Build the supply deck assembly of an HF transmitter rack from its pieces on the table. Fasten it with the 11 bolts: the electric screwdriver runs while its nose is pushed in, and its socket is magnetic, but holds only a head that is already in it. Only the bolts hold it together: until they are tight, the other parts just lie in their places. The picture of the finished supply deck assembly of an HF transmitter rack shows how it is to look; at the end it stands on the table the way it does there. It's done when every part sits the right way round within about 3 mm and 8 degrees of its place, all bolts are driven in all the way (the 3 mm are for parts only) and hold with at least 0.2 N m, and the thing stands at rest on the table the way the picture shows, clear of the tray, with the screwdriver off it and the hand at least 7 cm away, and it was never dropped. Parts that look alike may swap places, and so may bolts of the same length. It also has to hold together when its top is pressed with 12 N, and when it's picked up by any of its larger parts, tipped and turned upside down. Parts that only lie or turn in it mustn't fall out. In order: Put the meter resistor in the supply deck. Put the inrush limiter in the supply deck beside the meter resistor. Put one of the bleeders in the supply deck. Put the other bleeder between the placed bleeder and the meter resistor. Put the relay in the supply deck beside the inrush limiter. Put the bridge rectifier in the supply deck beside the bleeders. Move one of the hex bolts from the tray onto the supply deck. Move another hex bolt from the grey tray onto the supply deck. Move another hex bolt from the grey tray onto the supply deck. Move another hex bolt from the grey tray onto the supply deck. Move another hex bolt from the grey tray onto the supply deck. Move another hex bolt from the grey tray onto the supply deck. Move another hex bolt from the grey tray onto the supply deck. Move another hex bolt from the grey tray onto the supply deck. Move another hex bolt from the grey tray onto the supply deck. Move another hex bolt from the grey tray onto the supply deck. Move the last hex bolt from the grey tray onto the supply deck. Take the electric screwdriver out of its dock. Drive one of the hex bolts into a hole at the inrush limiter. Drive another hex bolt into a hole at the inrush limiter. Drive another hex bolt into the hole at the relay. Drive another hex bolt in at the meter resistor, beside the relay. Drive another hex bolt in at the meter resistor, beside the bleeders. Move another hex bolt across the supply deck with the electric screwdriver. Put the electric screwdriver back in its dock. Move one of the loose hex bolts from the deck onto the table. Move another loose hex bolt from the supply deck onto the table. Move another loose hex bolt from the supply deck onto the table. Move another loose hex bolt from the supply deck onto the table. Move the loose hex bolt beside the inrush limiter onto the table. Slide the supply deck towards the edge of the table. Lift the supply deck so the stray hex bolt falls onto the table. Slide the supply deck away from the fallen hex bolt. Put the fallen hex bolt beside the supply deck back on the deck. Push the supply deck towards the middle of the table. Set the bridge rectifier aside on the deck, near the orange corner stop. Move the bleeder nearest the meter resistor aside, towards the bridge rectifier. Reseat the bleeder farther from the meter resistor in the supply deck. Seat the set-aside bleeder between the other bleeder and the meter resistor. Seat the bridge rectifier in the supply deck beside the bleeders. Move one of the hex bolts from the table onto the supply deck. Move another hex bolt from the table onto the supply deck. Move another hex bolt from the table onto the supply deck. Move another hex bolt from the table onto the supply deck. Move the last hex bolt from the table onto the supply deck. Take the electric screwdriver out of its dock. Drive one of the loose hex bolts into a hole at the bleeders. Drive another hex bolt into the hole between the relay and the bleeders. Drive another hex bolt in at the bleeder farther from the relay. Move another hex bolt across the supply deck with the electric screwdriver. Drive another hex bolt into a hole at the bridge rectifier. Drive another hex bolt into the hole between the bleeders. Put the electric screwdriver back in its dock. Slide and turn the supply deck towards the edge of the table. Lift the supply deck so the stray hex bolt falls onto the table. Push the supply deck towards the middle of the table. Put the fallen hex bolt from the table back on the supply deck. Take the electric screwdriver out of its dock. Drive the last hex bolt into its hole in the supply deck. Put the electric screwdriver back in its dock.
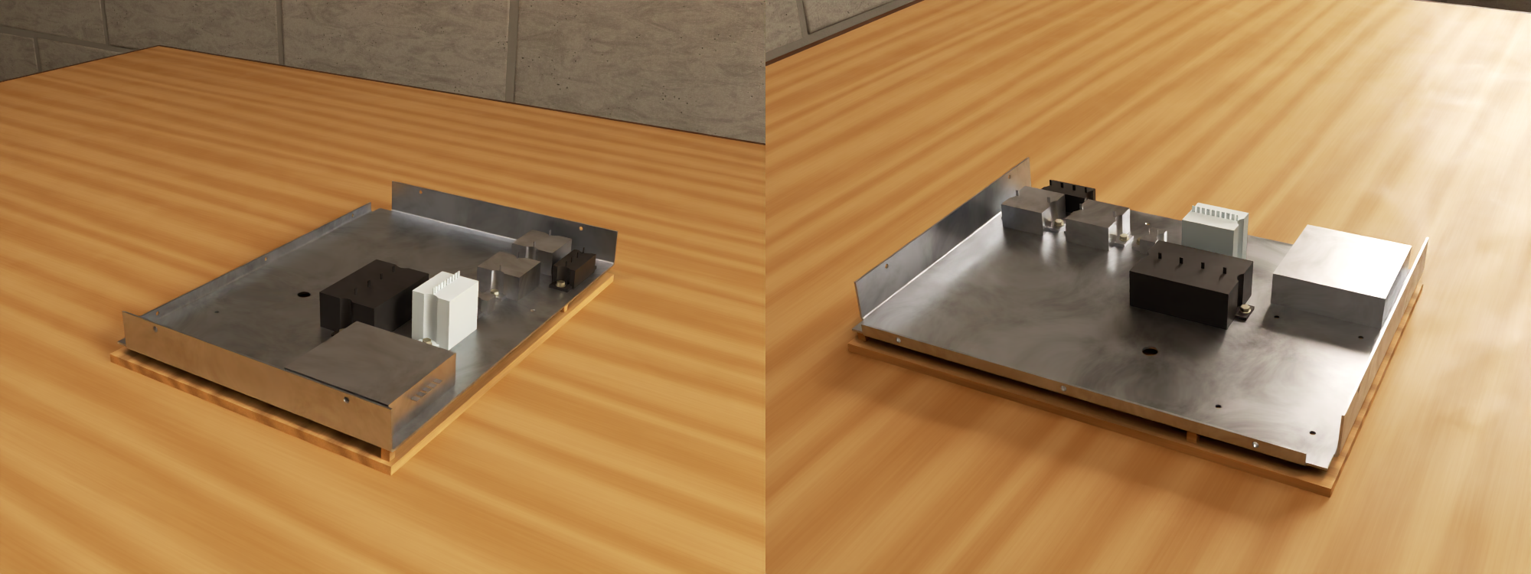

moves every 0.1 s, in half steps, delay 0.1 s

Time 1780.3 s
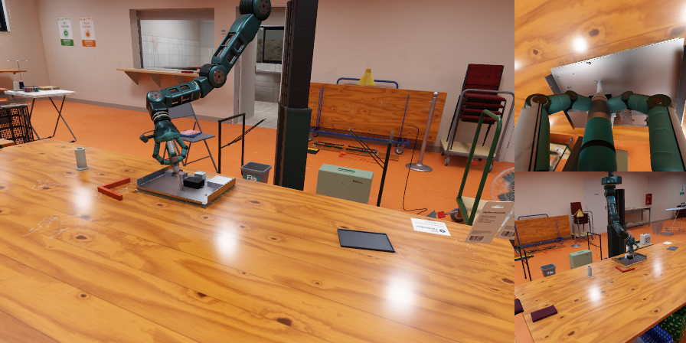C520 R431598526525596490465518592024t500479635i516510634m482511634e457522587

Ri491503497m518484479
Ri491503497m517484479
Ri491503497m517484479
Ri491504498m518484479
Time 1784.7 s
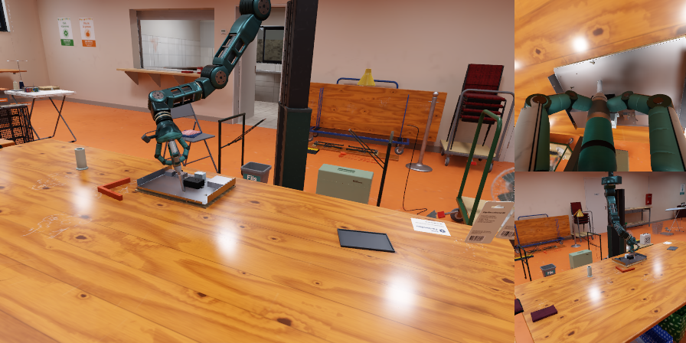C520 R433598525525596490465518592025t500479635i517510634m482511634e459523587

Ri491505498m517483480
Ri491505498m517483480
R503498500i491505498m517483480
R504498502i491505498m517483480
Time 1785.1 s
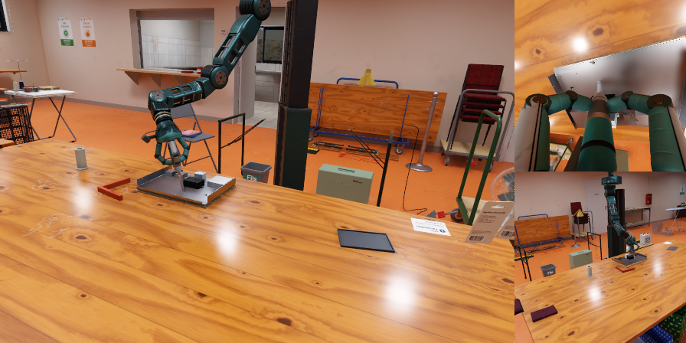C520 R433598525525596490465518592025t500479635i517510634m482511634e459523587

R506498501i491505498m517483480
Ri491505498m517483480
R504498499i491505498m517483480
R506498501i491505498m517482480
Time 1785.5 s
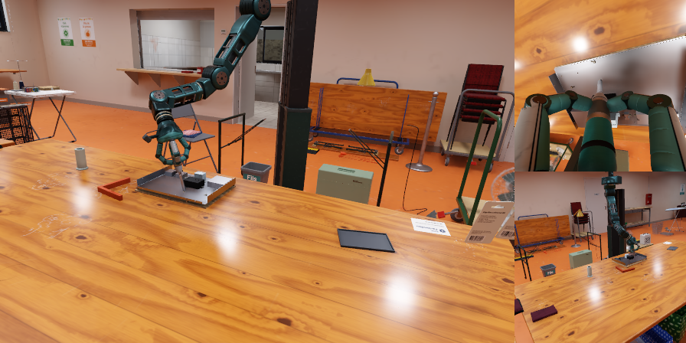C520 R434597525525596490465518592025t500479635i517510634m482511634e460524588

R506498501i491505498m517482480
R506498501503510497500i491505497m517482479
R503498500509534495500i491505497m517482479
R503500500513552494500i491505498m517482480
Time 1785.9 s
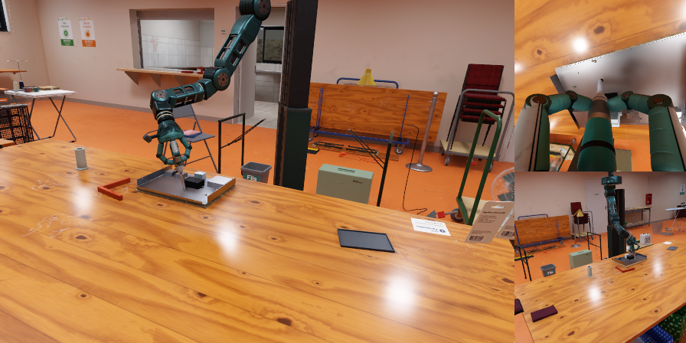C520 R434597525525596491470517594025t500479635i517510634m482510634e461525588

R501500502513558494500i491505498m517482480
R501498502509538495500i490505498m517482480
R502498499497494500500i490505498m517482480
R500500497488456505500i490505498m517482480
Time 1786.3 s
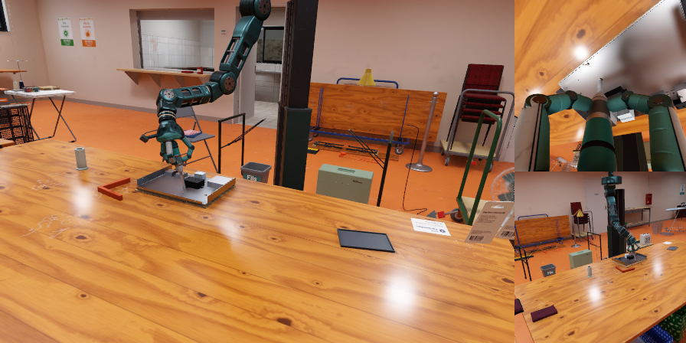C520 R435597525525596490501510599025t500479635i517510634m482510634e467529592

R496500498485442507500i490505497m516483480
R500498497489450509500i490505497m516483480
R511496494500472513500i490505498m517482480
R519496492508492519500i490505498m517482480
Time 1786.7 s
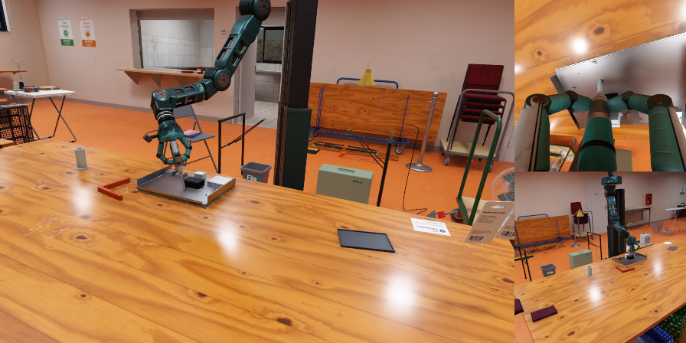C520 R435597524523597491465517592025t500479635i517510634m482510634e462525589

R524496491511500522500i490505497m516482480
R524496491509500524500i490505497m516483480
R521498491508500522500i490505497m517482479
R515500493507500518500i490505497m517482479
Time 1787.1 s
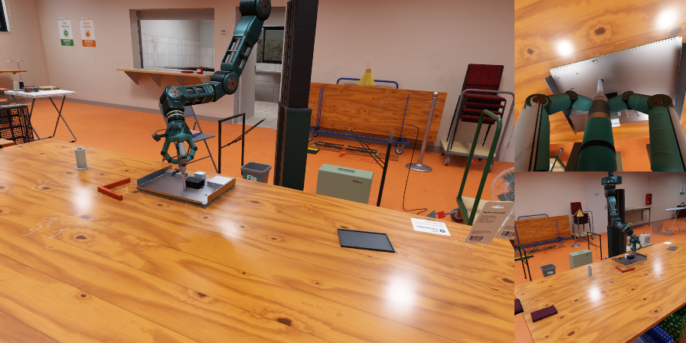C520 R439597522507600498462504592025t500479635i517510634m482510634e469529589

R507502496i490505497m517482480
Ri490505497m516482480
Ri490505498m516483481
Ri490505497m516482480
Ri490505498m517482480
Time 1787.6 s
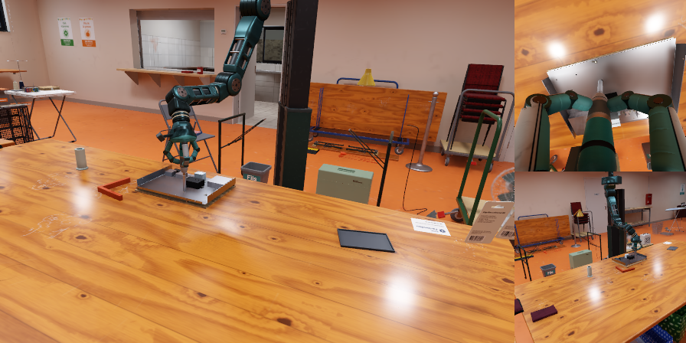C520 R440597522501600501462500593025t500479635i517510634m482510634e473530589

Ri490505497m517482480
Ri490505497m516482480
Ri490505497m516482480
R502502499500514500500i490505497m516482480
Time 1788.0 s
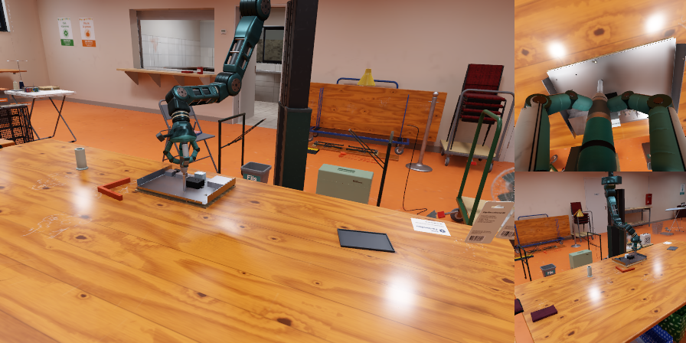C520 R440597522501600500462500593025t500479635i517510634m482510634e473530589

R503502500500532500500i490505497m516482480
R503502500500546500500i490505497m516483481
R501502502500550500500i490505498m516482481
R501502502500524500500i490505497m516482480
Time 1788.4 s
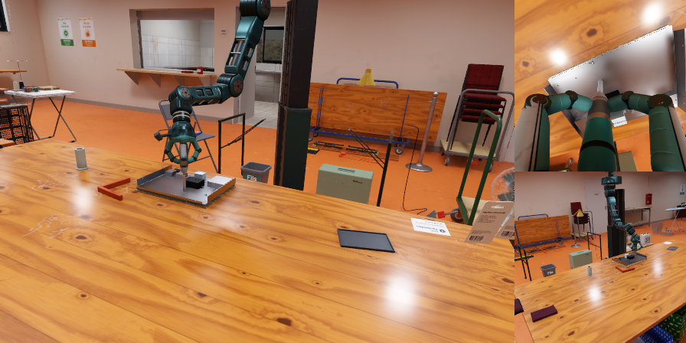C520 R440597522501600500481500598025t500479635i517510634m482510634e475531591

R501502502500486500500i490505498m517482480
R501502502500460500500i490505497m516482480
R500500500500452497500i490505497m516482480
R502500499500462497500i490505498m516482481
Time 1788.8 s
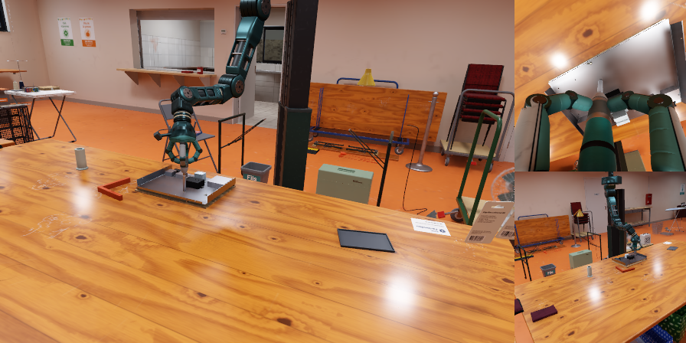C520 R440597522500600500479500598025t500479635i517510634m482510634e475531591

Ri490505498m517482480
Ri490505497m516482480
Ri490505498m516482481
Ri490505497m516482480
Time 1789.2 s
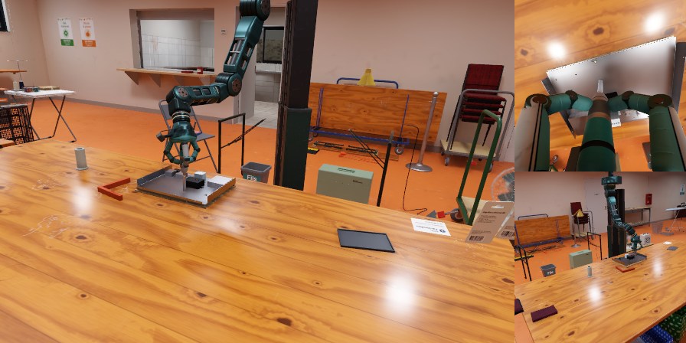C520 R440597522501600501463500593025t500479635i517510634m482510634e473530589

R502500499499498498500i490505497m516482480
Ri490505497m516482480
Ri490505498m516482481
Ri490505498m516482481
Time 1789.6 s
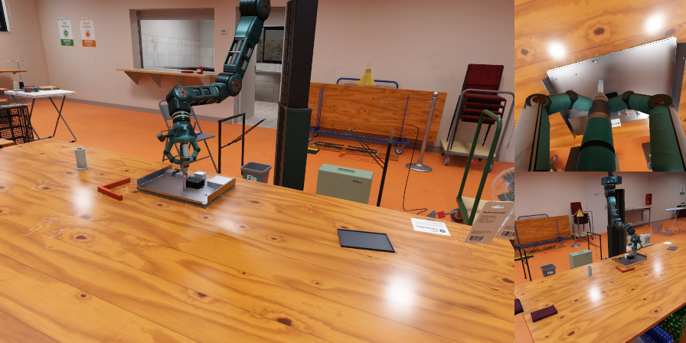C520 R440597522501600501462500593025t500479635i517510634m482510633e473530589

Ri490505497m516482480
Ri490505497m516482480
Ri490505497m516482480
Rt500512493i490505498m516482481
Ri490505498m516482481
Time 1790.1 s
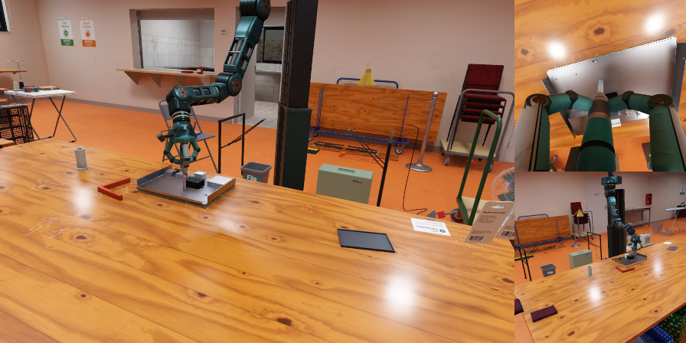C520 R440597522501600501462500593025t500479635i517510634m482510633e473530589

Ri490505498m516482481
Ri490505497m516482480
R501500502i490505497m516482480
Ri490505497m516482480
